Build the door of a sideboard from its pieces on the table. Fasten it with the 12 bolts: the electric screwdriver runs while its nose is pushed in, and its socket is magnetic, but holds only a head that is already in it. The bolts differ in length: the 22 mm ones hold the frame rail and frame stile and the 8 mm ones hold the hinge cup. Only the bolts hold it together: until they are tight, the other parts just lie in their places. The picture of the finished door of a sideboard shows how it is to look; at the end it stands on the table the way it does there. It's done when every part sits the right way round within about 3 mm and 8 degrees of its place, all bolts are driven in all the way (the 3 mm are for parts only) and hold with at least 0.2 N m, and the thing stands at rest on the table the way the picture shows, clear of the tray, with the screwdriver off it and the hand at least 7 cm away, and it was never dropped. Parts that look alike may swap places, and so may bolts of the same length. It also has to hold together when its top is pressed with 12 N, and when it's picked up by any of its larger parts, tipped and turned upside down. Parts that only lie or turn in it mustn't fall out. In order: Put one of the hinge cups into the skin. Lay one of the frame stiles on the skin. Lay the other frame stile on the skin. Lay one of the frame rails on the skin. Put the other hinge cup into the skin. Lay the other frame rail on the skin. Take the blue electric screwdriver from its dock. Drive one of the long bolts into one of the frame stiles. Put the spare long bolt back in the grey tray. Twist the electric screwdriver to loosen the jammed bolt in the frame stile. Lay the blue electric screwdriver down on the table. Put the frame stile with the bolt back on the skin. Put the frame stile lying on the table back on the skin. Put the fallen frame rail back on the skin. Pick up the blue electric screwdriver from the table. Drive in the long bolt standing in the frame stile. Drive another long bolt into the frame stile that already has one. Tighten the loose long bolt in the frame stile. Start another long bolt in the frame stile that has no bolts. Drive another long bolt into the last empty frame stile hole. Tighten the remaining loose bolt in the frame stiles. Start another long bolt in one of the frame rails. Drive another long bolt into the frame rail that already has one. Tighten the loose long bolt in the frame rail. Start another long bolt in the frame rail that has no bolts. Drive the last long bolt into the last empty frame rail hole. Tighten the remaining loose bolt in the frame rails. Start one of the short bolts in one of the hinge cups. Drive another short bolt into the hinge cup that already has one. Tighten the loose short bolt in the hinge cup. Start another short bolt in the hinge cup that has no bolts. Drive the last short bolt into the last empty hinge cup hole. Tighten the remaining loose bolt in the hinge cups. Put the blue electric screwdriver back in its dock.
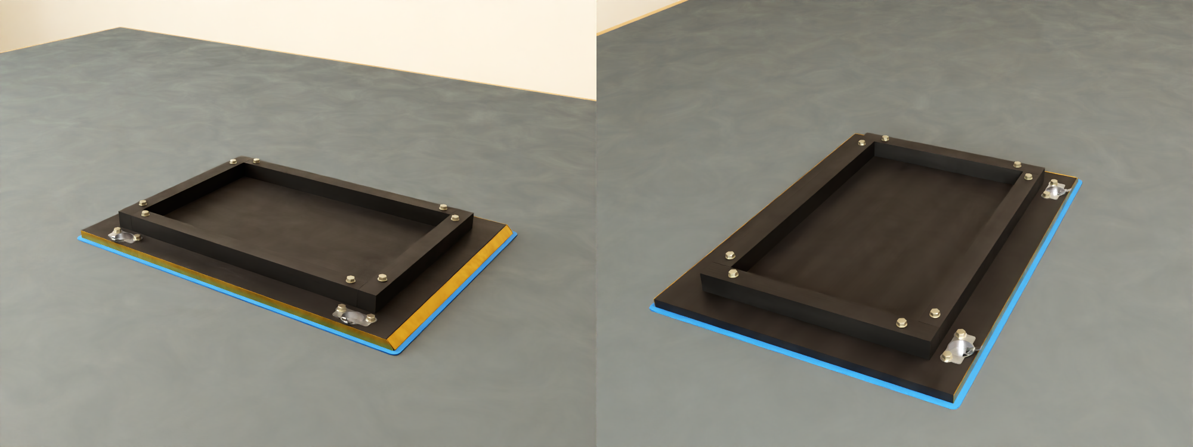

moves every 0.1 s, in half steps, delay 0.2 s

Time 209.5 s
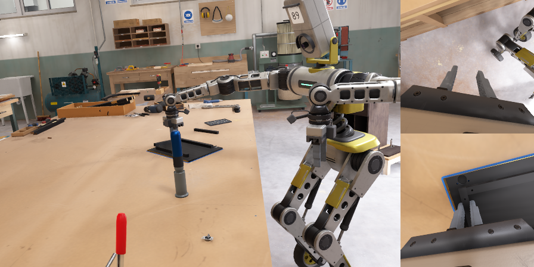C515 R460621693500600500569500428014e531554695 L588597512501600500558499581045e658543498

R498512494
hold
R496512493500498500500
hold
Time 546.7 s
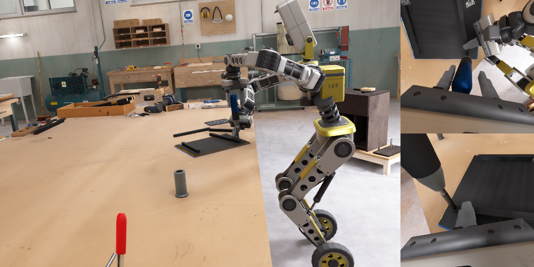C515 R534617675454557432417500556000e573571781 L539577670501600499599499517054e566523604

L504508502500608500500
L501504502500608500500e499512496
L497502500502606499500
L496502498500606500500
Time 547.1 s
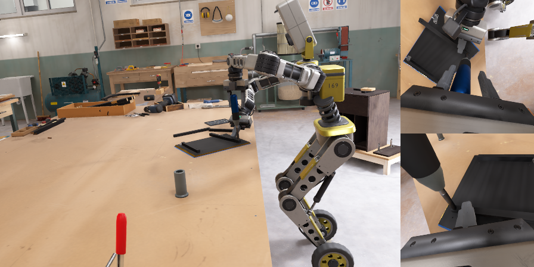C515 R534617675454557432417500556000e573571781 L541578670499600499582500442054e565526603

R502544506 L496502498499606498500e497512497
L497504500499606498500
L496502501500608500500
L497504500500608500500e496510498
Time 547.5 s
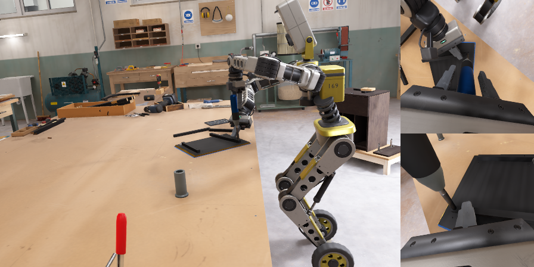C515 R534617675454557432417500556000e573572781 L541578670499600500517500402054e565529602

L497504500500590500500
L497502500499550498500
L497502500
R502546509 L497502503500502500500
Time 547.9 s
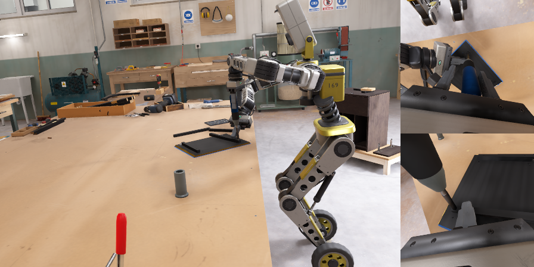C515 R534617675454557432417500556000e573571781 L541579670499600501446500416054e564531602

hold
hold
hold
L497502500500500500460
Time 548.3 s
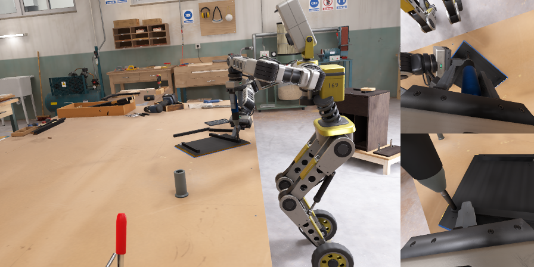C515 R534617675454557432417500556000e573571781 L541579670499600500440500420054e564531602

L497500500500500500460
L498500501500500500460
L500502506500500500465
L500502506498490501500
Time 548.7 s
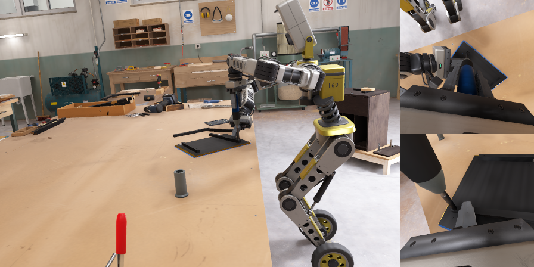C515 R534617675454557432417500556000e573571781 L540579670499600501440500420035e564531602

L500502506498452501500
L500502506498414501500
L500502506498396501500e502482506
L498500504498392501500
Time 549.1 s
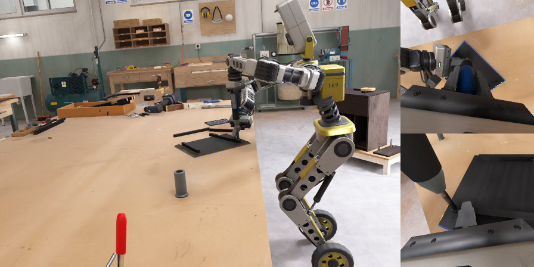C515 R534617675454557432417500556000e573571781 L540579669501600501453501412035e564531602

L497500503498392501500
L497500503497392503500e502482506
L497500500497390503500
L496500498497390503500
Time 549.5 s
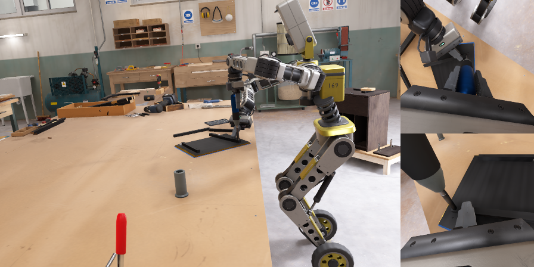C515 R534617675454557432417500556000e573571781 L541579670501600500527500404035e565529602

L496500498497392503500e505478506
L499500498497392500500
L499500498499392498500
L500500497499392498500
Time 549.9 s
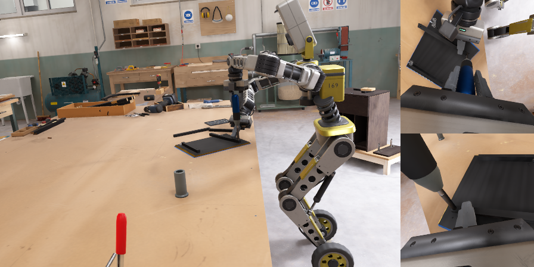C515 R534617675454557432417500556000e573572781 L540579670499600499588500452035e565525603

L500500497497392500500e507480505
L503500497497392500500
L503498497497390500500
L504498499497392500500e507478508
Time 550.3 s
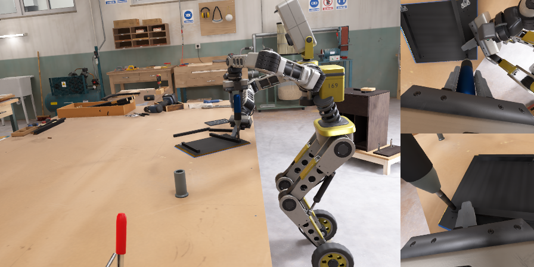C515 R534617675454557432417500556000e573572781 L540579670500600500596500528035e566522604

L506498498497392500500
L507498499496392498500
L508496501494390500500e508474509
L508496503494390500500
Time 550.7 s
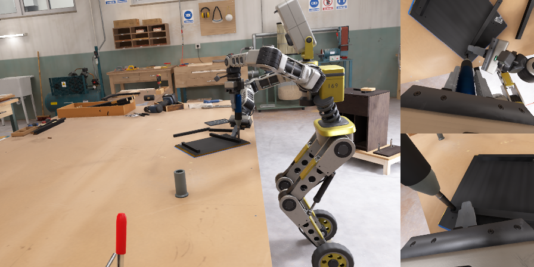C515 R533617675454557432417500556000e573571781 L539579670502600501547498588035e568519604

L510496505494392500500
L510496505494392500500e509470513
L511496506496392498500
R504546507 L511496506496394498500
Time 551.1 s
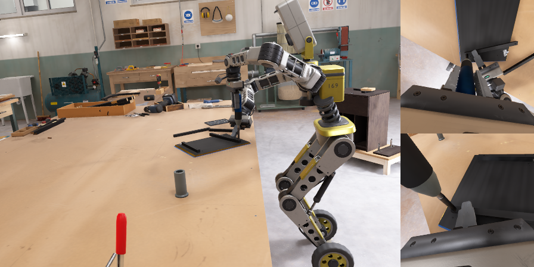C515 R533617675454557432417500556000e573571781 L539579669502600502469499595035e570516604

L511496509497394497500e510470518
L511496509500404497500
R502548509 L508498509500442497500
L505498509500480497500
